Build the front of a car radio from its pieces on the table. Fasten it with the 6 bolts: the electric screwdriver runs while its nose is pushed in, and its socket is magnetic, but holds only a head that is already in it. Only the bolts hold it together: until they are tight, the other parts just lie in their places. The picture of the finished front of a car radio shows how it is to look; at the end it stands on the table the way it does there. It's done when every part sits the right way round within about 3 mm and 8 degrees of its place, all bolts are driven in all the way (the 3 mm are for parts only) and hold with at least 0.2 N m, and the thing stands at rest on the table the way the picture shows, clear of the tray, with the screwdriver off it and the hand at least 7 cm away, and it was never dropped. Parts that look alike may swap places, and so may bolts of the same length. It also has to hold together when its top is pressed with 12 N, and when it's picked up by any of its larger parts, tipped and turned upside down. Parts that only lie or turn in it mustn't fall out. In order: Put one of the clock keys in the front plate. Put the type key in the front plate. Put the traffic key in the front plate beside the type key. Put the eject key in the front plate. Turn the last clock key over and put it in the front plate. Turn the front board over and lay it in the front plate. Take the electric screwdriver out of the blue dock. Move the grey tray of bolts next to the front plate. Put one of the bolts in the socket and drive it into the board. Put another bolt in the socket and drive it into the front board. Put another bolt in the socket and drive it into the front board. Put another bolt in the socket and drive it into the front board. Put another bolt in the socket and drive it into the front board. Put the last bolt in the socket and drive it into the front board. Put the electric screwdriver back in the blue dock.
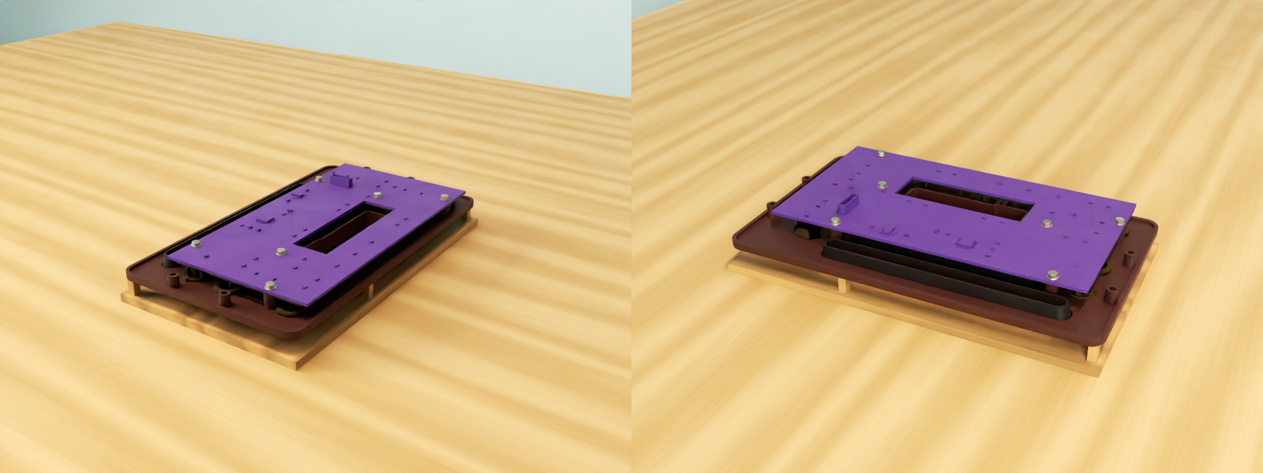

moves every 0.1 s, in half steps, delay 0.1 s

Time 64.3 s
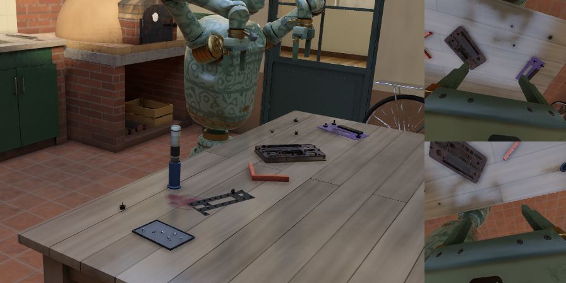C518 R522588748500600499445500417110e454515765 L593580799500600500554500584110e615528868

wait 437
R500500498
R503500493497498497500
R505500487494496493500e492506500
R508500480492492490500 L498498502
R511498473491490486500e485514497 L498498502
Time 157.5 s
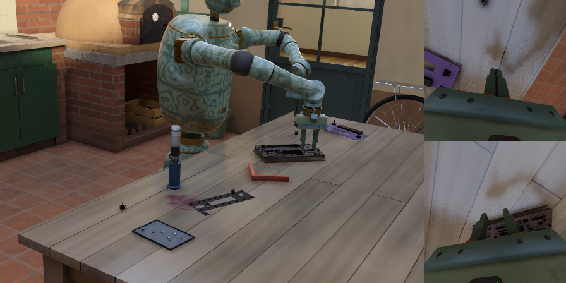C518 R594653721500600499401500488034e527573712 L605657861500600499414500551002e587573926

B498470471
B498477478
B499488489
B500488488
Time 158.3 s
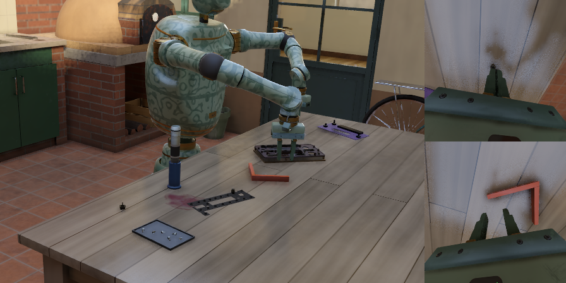C518 R564654684500600500400500503034e497573686 L596656821500600500422500563002e589573888

hold
hold
hold
hold
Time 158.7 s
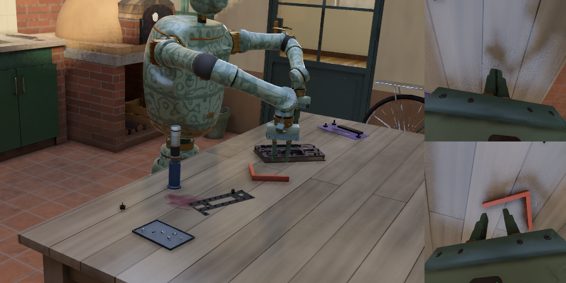C518 R563653684500600499400500504034e495573685 L597657820500600499423500564002e589573887

L498498498
hold
hold
hold
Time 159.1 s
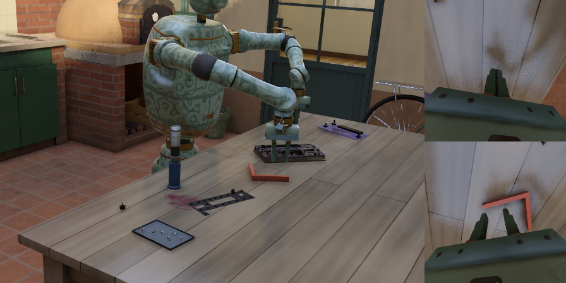C518 R563653684500600499400500504034e495573685 L596656820500600500423500564002e589573886

hold
hold
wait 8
R498496500 L497498497
R498486500 L495498489500496500500
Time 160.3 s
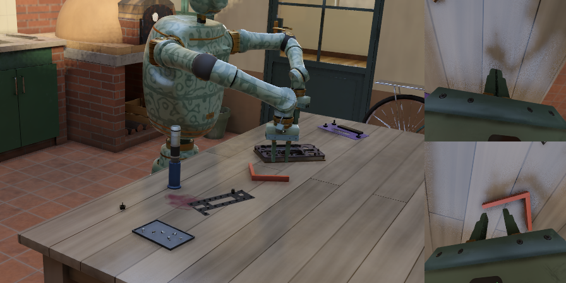C518 R563653684500600499400500504034e495573685 L596656819500600500423500564002e589573886

R500470500 L493498475500490500500
R500446500 L487498452500484500500
R500426500 L483498430500478500500
R500412500 L478496417500474500500
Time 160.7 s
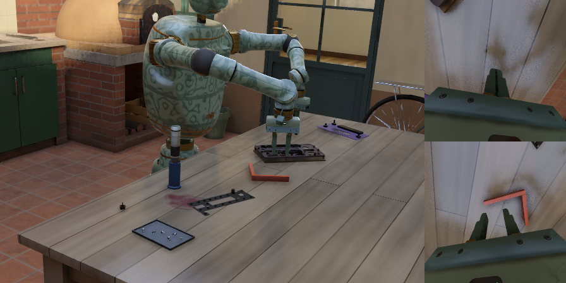C518 R563642683500600499400500504034e493567684 L594656809500600500416500554002e593574876

R498402498 L476494407498470500500
R494398499 L475496405498468498500
R489404496500506500500 L477498405500470498500
R475422487500516502500 L477496403500470500500
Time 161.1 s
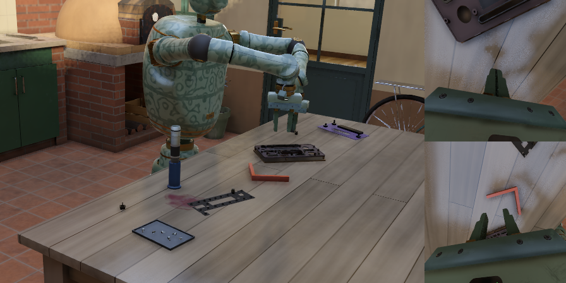C518 R562620683501600499400501506034e490555684 L589656788500600500405500533002e597577856

R458442476500528502500 L476496401498468500500
R435466465500542500500 L476498401498468498500
R419484456500554500512 L476498401500470498500
R412496452500558502500 L476496401500470498500
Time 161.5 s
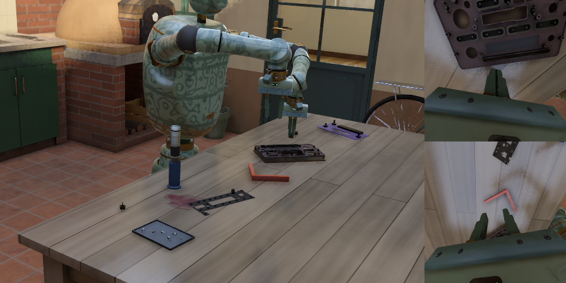C518 R551612677501600499405501530034e481551681 L585655769500600500401499512002e595580840

R409500450500560502500 L478496400498470498500
R407498451500562500500 L479496402498470500500
R407496451500560500500 L477496413498472500500
R407498451500560502500 L480504429500476498500
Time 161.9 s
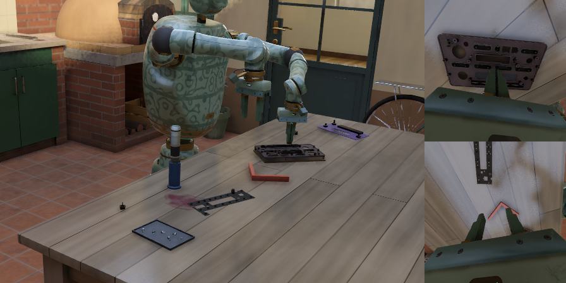C518 R529611664501600499432501574046e457553675 L580655744499600501401499486002e586583815

R408500452500562502500 L489512447500482498500
R405502451500560502500 L496516470
R403502449500560502500 L499516488498496498500
R405500451498560502500 L500510498
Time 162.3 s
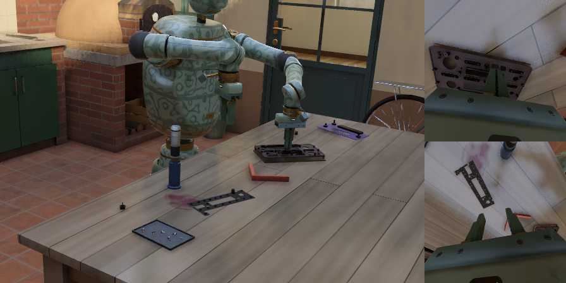C518 R509612653500600500473500596046e439558675 L578658736499600500403500477002e580586807

R407500451498560502500 L500506502
R409502450500562502500
R409502450500562502500
R409500448498560502500
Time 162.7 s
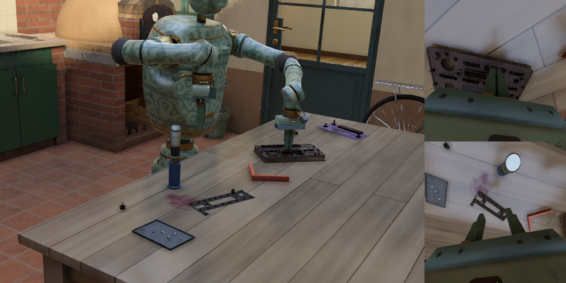C518 R489612641500600500520500598046e426564678 L578659736500600500403500477002e580587807

R409498448498560502500
R409498446498560502500
R406500445498562502500
R406500445498562502500
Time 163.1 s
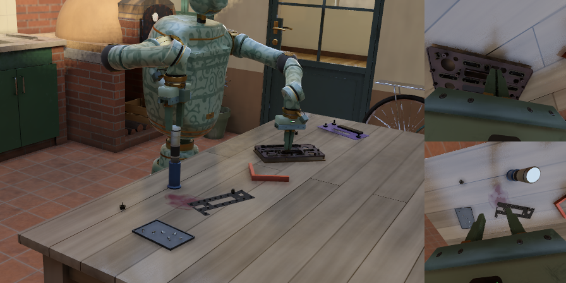C518 R471612631500600500557500582046e420568680 L578659736500600500403500477002e580587807

R405498447500560500500
R405498451500560502500
R408502454498560502500
R417512459498552502500
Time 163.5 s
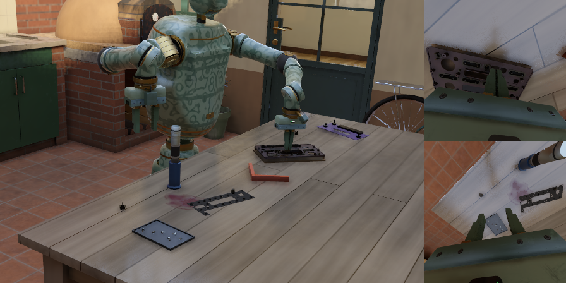C518 R451612619500600501588499547046e417571682 L578659736500600500403500477002e580587807

R431528464498542502500
R456552475498530502500
R474572485498518502500
R489588494
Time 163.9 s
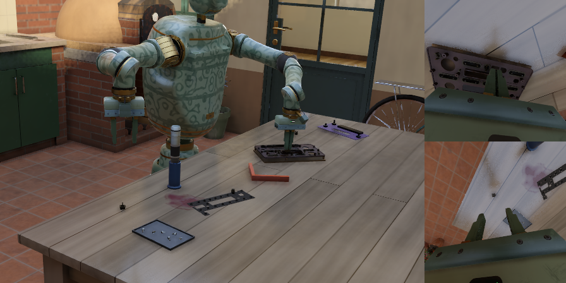C518 R438623612500600501598500519046e417572681 L578659736500600500403500477002e580587807

R496600499
R500604500
R502600500
R500590500
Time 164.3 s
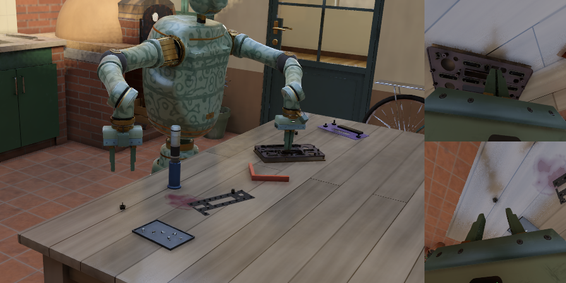C518 R438643612499600502598500519046e419573681 L578659736500600500403500477002e580587807

R498574498
R499550496
R501528496
R500510498
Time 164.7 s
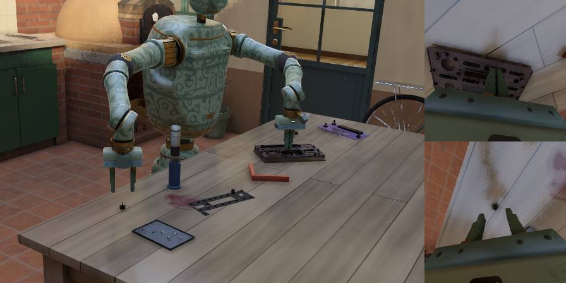C518 R438657612499600501598500519046e425576678 L578659736500600500403500477002e580587807

R500502500498500500500
hold
hold
hold
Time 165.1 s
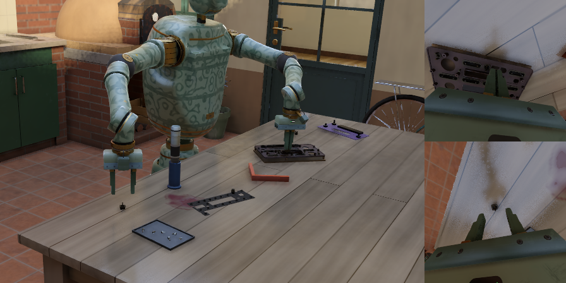C518 R438658612499600500598501519046e426576678 L578659736500600500403500477002e580587807

R498498500
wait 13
L498502500
L498504502
L500508502
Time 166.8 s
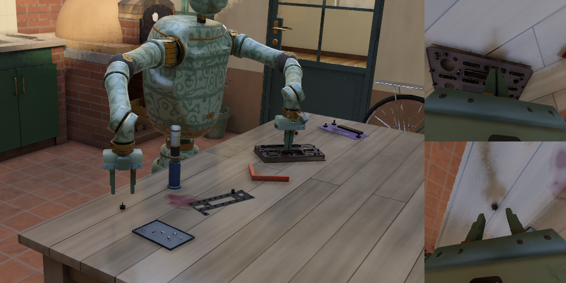C518 R438658612499600500598501519046e426576678 L578660737500600500403500477002e580587807

L500510502
L498510502
L500508502502500500500
L500508502
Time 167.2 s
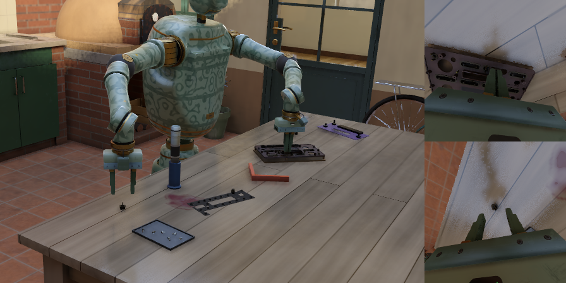C518 R438658612499600500598501519046e426576678 L578662737500600500403500477002e580588807

L500506502
L500504500
hold
L498500500498500500500
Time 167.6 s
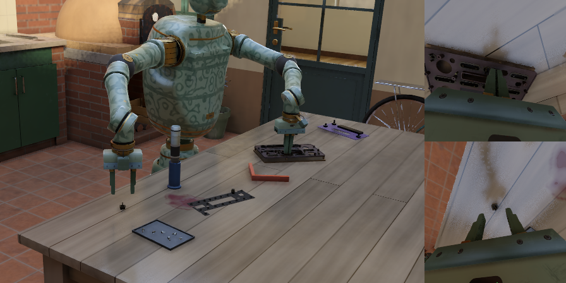C518 R438658612499600500598501519046e425576678 L578663737500600501403500477002e579589806

L498500502
L498500502500500498500
hold
L500500500502500502500
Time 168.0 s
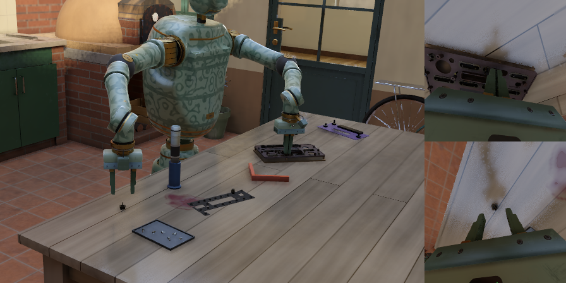C518 R438658612499600500598501519046e425576678 L578663737500600500403501477002e580589807

L500500502500500502500
hold
hold
hold
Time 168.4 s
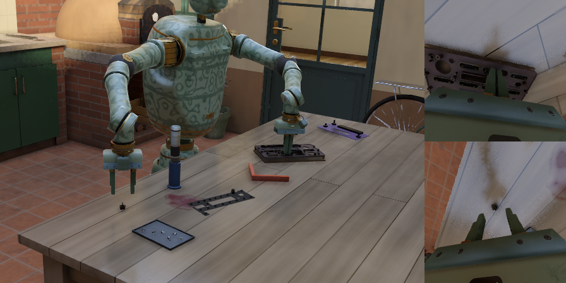C518 R438658612499600500598501519046e425576678 L578663737500600500403500477002e580589807

L500498502502500500500
hold
L500500502
L498502500
L498504500
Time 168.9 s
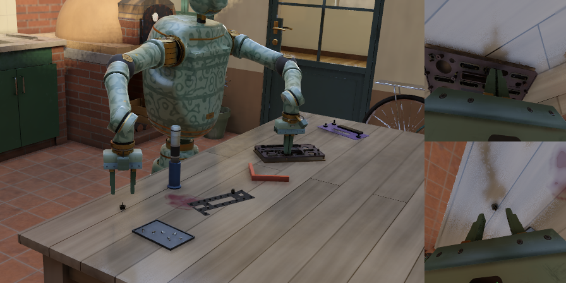C518 R438658612499600500598501519046e425576678 L578663737500600501403500477002e579589806

L498506502
L500506502
L500504500
L500502500
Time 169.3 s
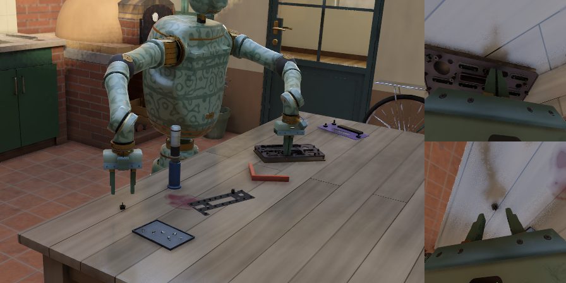C518 R438658612499600500598501519046e426576678 L578665737500600501403500477002e579590806

hold
hold
L500500502498500500500
hold
hold
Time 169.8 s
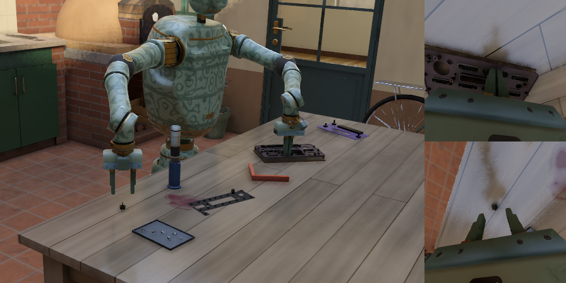C518 R438658612499600500598501519046e425576678 L578665737500600500403500477002e579590807

hold
L500500500500500500515
L500500500500500500506
L498498502
